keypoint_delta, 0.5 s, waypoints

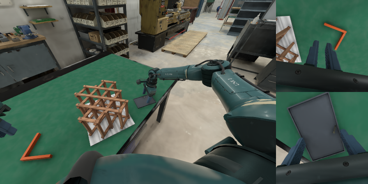R 60 542 521, -20 98 1, -28 -7 96, 78. L -412 309 145, 0 100 1, -97 0 -23, 16. Base. Head -23 43. Camera 581, 0 69 73, 100 0 0

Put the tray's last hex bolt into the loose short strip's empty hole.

R575512512370448567426456449 L501499500 B500500500 E501500
